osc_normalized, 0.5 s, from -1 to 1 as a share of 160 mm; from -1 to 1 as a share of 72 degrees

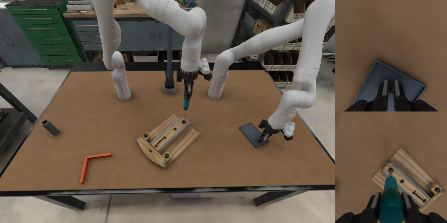R 345 74 278, 1 4 -100, 100 -5 1, 34. L 451 507 29, 0 0 -100, 77 -63 0, 8. Camera 879 -33 772, -65 1 -76, 2 100 0

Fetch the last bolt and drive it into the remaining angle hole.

[0.001, 0.001, -0.021, 0.000, 0.000, 0.000, 1.00, 0.000, 0.000, 0.000, 0.000, 0.000, 0.000, 0.79]
